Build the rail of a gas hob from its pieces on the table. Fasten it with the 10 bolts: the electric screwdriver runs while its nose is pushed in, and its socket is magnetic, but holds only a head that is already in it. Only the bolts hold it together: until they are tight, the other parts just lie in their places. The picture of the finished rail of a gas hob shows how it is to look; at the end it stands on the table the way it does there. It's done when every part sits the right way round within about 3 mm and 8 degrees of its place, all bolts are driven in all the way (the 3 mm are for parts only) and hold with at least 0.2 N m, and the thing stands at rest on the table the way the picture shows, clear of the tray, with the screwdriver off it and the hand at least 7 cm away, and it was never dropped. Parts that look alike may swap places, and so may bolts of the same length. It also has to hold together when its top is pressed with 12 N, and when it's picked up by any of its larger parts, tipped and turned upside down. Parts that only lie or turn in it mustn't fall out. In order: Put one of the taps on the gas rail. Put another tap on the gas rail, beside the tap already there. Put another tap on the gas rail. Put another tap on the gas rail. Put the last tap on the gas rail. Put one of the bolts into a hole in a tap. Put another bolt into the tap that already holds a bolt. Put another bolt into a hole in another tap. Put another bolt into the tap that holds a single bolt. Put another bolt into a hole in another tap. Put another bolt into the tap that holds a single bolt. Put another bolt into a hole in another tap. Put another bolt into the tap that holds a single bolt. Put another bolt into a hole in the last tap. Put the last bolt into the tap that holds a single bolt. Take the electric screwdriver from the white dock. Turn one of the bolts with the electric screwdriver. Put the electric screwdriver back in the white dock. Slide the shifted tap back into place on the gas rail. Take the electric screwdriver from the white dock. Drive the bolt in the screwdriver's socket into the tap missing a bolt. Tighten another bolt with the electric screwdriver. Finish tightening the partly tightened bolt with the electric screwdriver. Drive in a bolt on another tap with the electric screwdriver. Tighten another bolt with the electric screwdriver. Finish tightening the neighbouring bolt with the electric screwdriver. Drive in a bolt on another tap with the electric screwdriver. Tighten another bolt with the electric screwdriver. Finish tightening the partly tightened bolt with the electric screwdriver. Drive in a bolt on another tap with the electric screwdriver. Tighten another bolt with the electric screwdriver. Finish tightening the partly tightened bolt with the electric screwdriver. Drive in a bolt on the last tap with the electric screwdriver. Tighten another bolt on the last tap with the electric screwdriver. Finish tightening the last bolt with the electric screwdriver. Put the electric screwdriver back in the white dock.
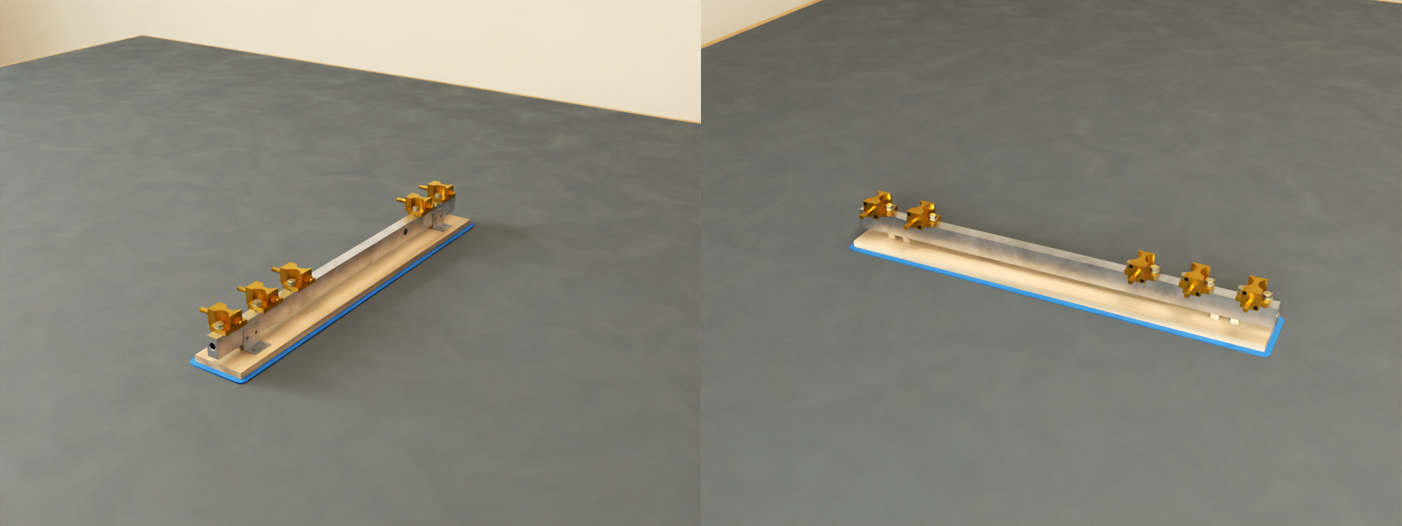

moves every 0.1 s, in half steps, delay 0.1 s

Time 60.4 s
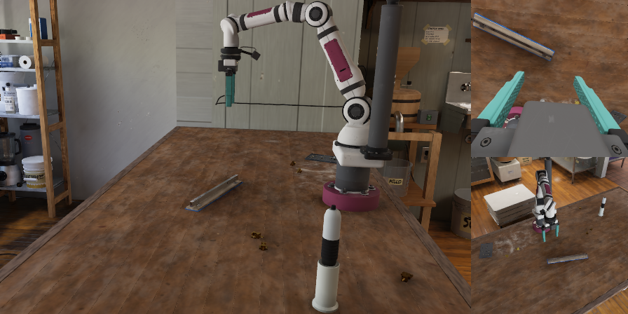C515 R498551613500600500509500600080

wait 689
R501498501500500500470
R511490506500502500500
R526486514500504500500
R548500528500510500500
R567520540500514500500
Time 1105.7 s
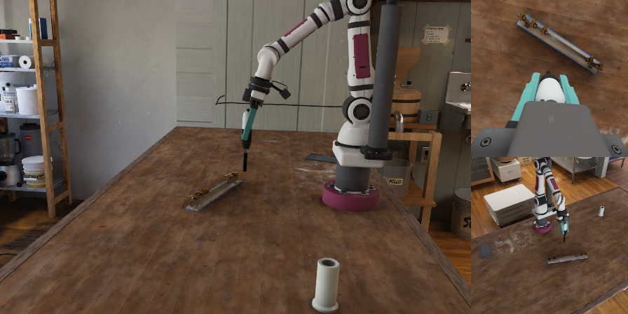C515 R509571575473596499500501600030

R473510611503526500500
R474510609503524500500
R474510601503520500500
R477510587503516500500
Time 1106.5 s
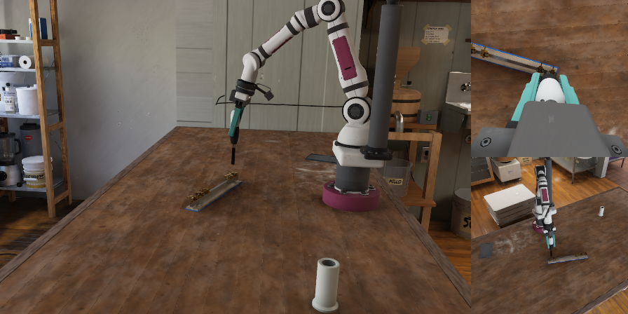C515 R500576611474596506524500597030

hold
hold
hold
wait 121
R503504503
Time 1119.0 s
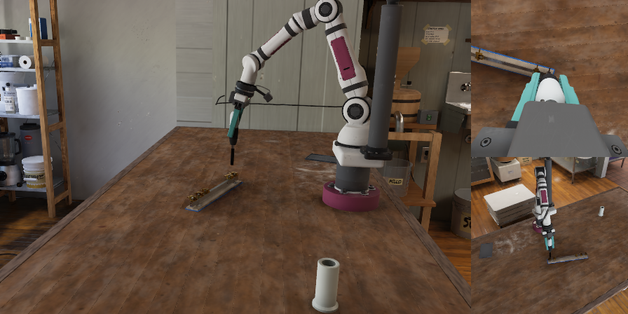C515 R500577613474596507525500597030

R509516508499500496500
R514526511496500493500
R511526508
R507520504499500499500
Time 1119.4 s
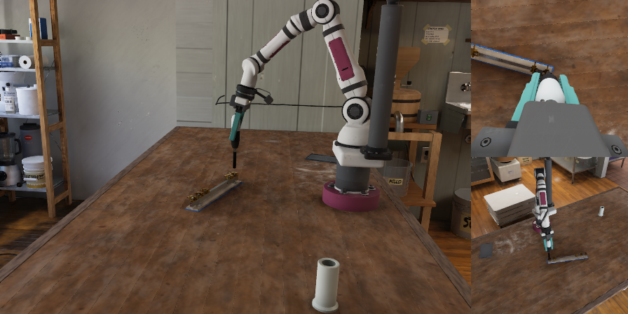C515 R502581614477597505525501597030

hold
hold
R500498500
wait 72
R501498501
R503498500
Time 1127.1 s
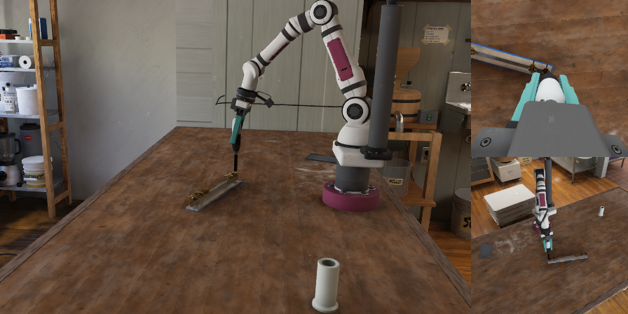C515 R502583615477597505525501597030

hold
R500498500
R500498500
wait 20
R500500500
R500502500
R500504500
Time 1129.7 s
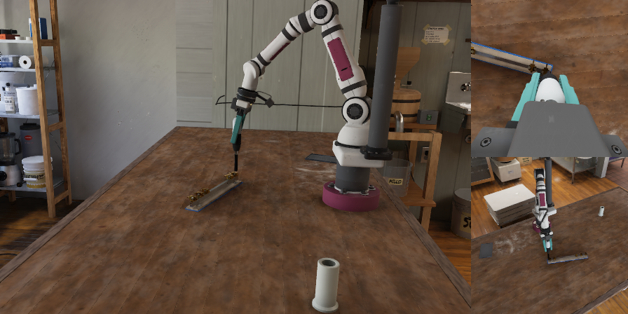C515 R502583615477597505525501597030

R500504500
R500504500
hold
R500502500
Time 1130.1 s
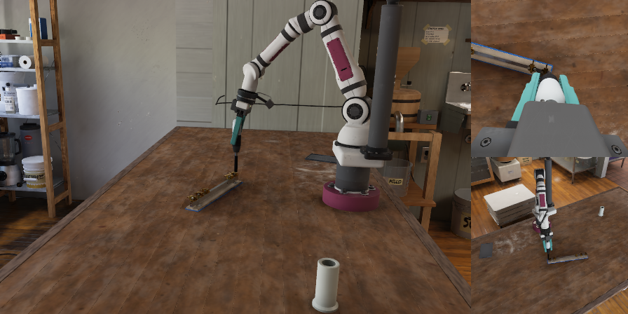C515 R502584615477597505525501597030

hold
hold
R500500500
hold
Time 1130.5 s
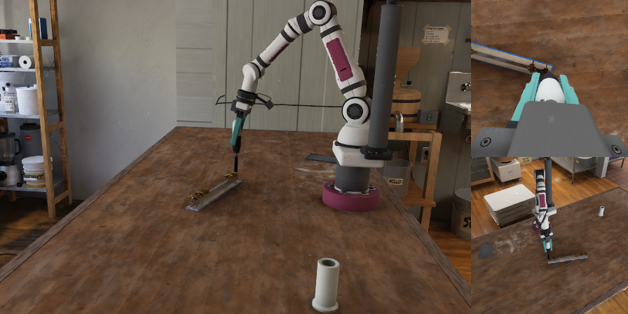C515 R502584615477597504525501597030

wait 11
R500502500
R500504500
R500506500
R500506500
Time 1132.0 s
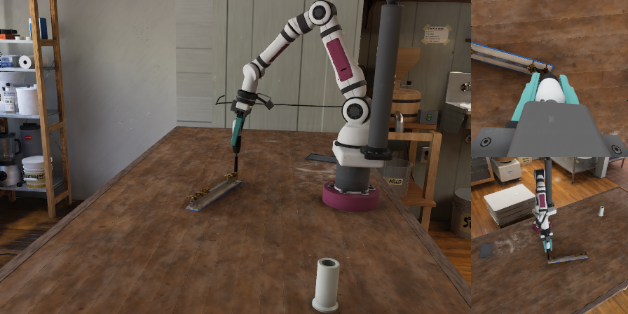C515 R502584615477597504525501597030

R500506500
hold
R500506500
hold
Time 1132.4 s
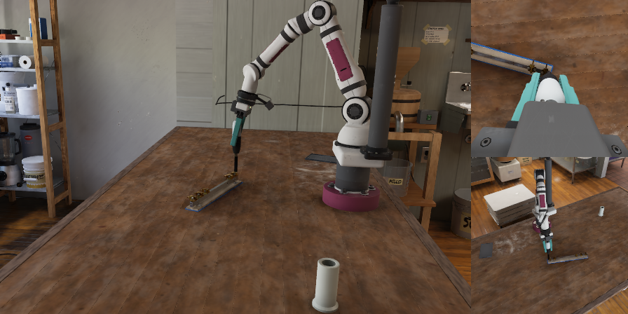C515 R502585615477597504525502597030

hold
R500506500
hold
R501508501
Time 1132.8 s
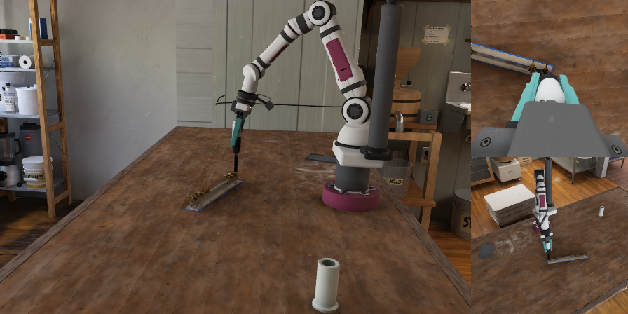C515 R502585615477597504525502597030

hold
hold
hold
hold
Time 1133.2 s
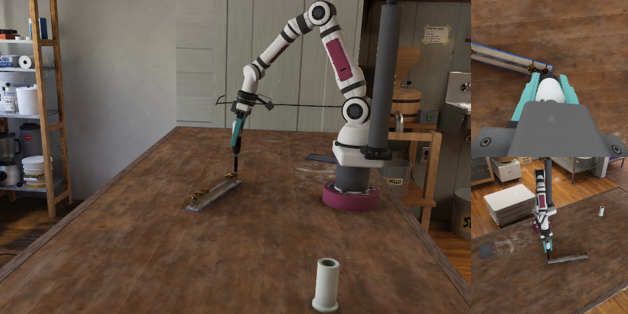C515 R502585615477597504525502597030

hold
hold
hold
hold
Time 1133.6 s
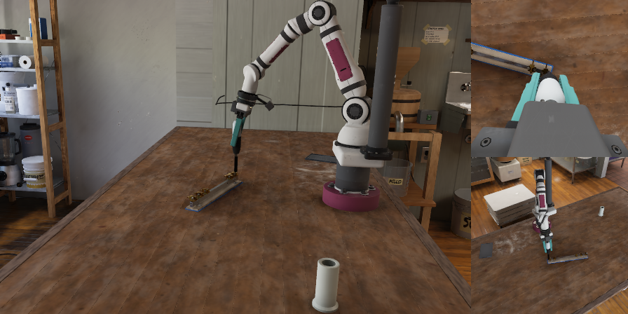C515 R502585615477597504525502597030

hold
hold
R500506500
hold
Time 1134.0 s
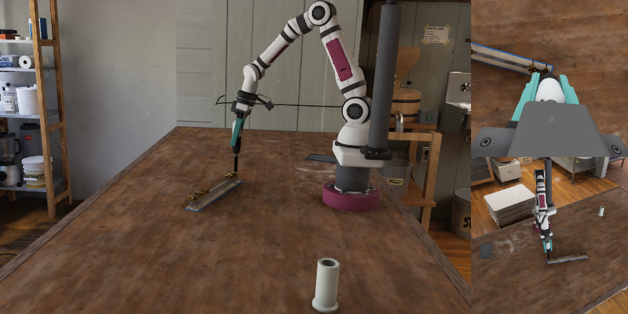C515 R502585615477597504525502597030

hold
R500500500
R500496500
R500494500
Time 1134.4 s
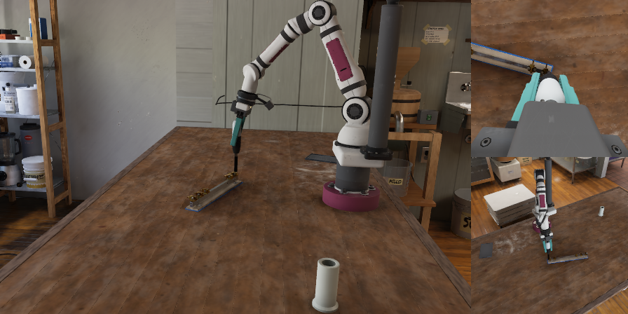C515 R502585615477597504525502597030

R500492500
R500488500
R500490500
R500492500
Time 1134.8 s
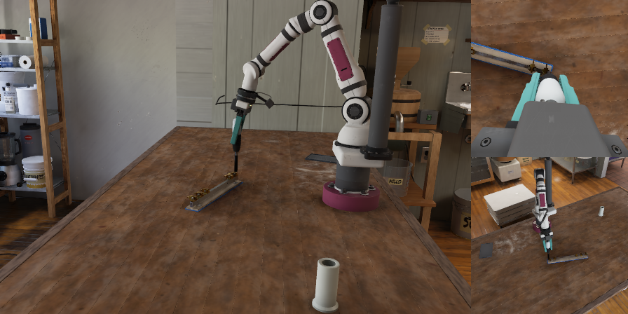C515 R502583615477597504525501597030

hold
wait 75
R500496497
R497492486503500500500
R494494477504500501500
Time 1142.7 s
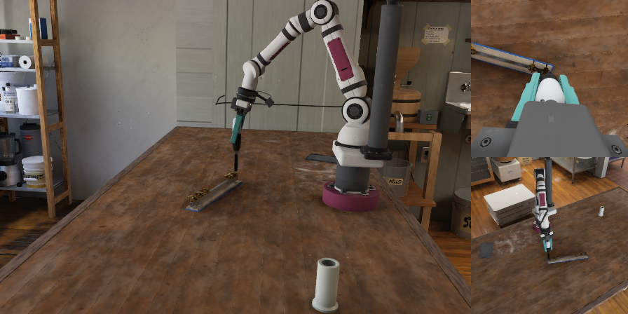C515 R502582615477597505525501597030

R491502477504500504500
R494506483
R497504489
hold
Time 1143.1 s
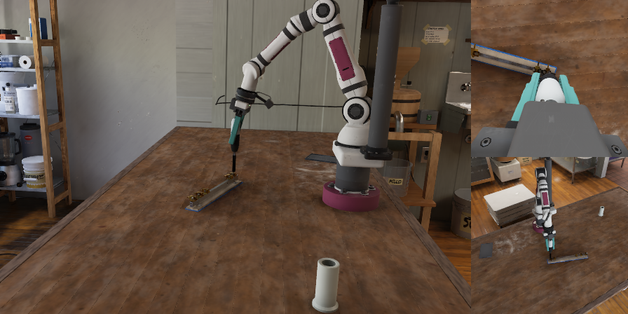C515 R501582610475597508525499597030

R500500500
hold
hold
hold
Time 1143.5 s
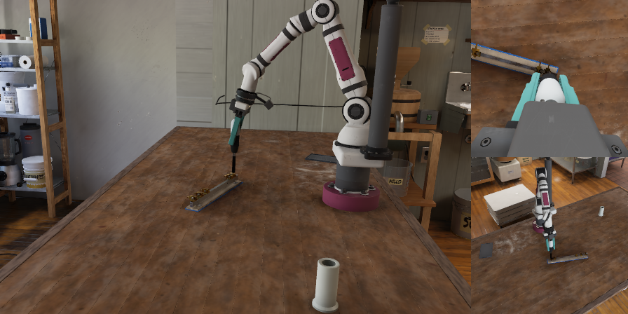C515 R501583610475597507525499597030

hold
hold
R500498500501500499500
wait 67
R500500500
R501502501
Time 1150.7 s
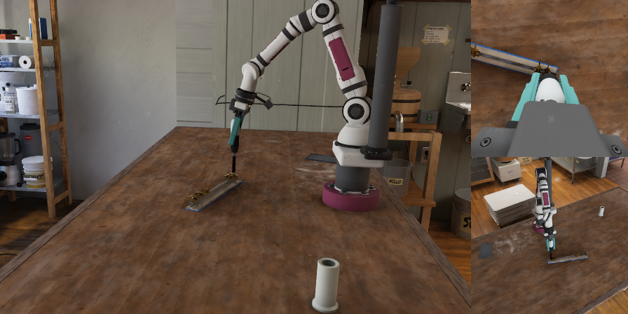C515 R501583610476597508525498597030

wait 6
R500502500
hold
hold
hold
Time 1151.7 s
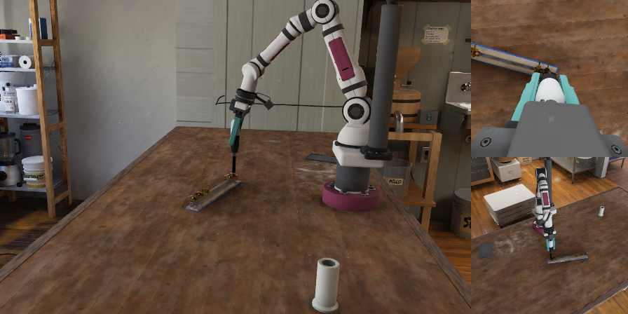C515 R501583610476597508525498597030

hold
hold
hold
hold
hold
hold
hold
hold
hold
hold
hold
hold
R500500500
hold
R500502500
hold
hold
hold
R500500500
hold
hold
hold
hold
hold
hold
hold
hold
hold
hold
hold
hold
hold
R500502500
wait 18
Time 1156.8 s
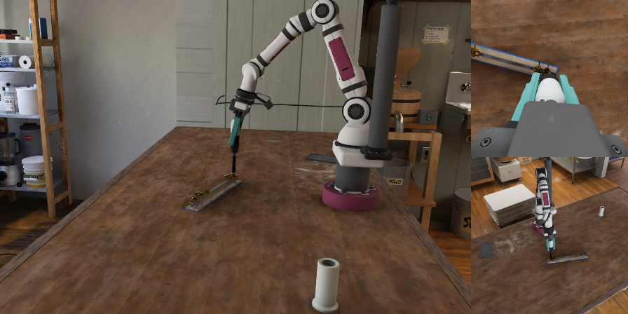C515 R501583610476597508525498597030

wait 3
R500500500
R500498500
R500496500
R500494500
R500492500
R497484500
R496476501
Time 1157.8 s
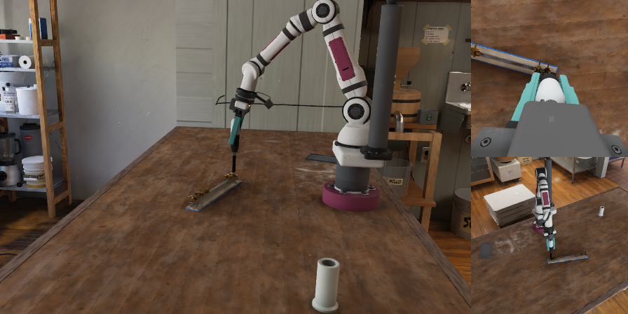C515 R501582610476597508525498597030

R496472501
R497474503
R499484501
hold
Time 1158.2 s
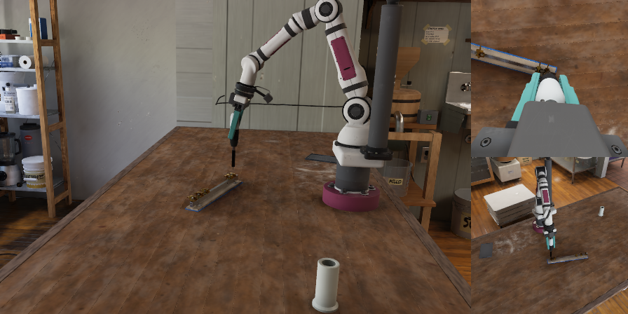C515 R500577610476597508525498597030

R500498500
hold
hold
hold
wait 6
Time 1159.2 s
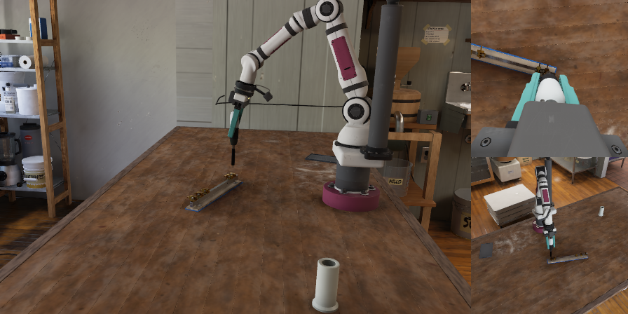C515 R500576610476597508525498597030

hold
hold
hold
hold
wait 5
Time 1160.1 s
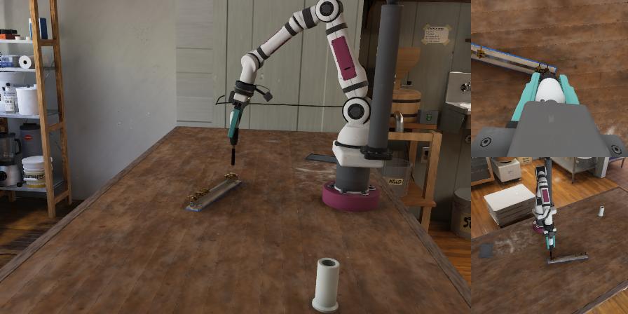C515 R500576610476597508525498597030

hold
hold
hold
hold
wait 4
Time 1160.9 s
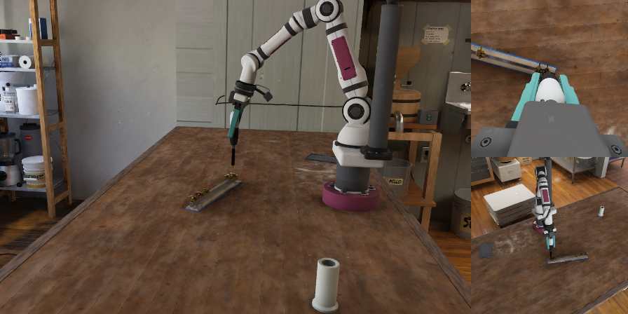C515 R500576610476597508525498597030

hold
hold
hold
hold
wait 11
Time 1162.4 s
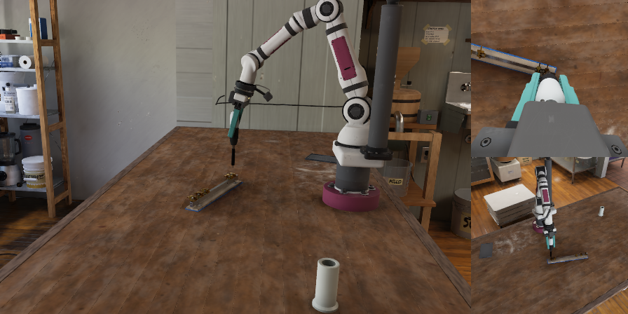C515 R500576610476597508525498597030

hold
hold
hold
hold
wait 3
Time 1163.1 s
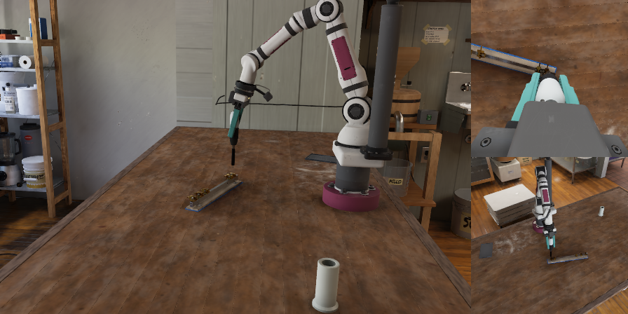C515 R500576610476597508525498597030

hold
hold
hold
hold
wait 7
